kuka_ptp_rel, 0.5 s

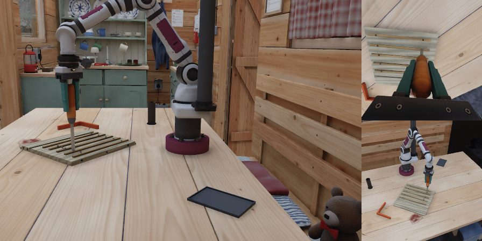R joints -11 28 93 -19 69 33, 415 79 937, -1 0 -100, 66 75 0, 30. Camera 188 1221 1149, -13 -97 -22, -99 12 2

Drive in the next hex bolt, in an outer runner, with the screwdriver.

PTP_REL {A1 -0.78, A2 -1.46, A3 0.06, A4 -0.57, A5 1.72, A6 0.21}
GRIP(0.0)
